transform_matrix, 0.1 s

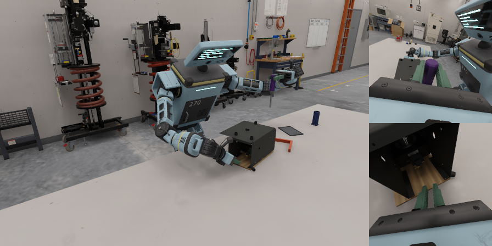R 639 -173 35, 8 82 -57, 100 -9 0, 14. L 493 251 387, -9 -99 -8, -100 9 0, 27. Base. Camera 1352 -924 624, -79 50 -35, 54 84 -4
right matrix: 0.051 0.996 0.078 0.639 0.566 -0.093 0.819 -0.173 0.823 0.002 -0.568 0.035; gripper: 0.014
left matrix: -0.005 -0.996 -0.088 0.493 -0.082 0.088 -0.993 0.251 0.997 0.003 -0.082 0.387; gripper: 0.027
base: 0.000 0.000 0.000

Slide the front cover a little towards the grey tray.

right matrix: 0.032 0.998 0.049 0.634 0.560 -0.058 0.826 -0.186 0.828 0.001 -0.561 0.041; gripper: 0.020
left matrix: -0.004 -0.996 -0.088 0.493 -0.083 0.088 -0.993 0.251 0.997 0.004 -0.083 0.387; gripper: 0.000
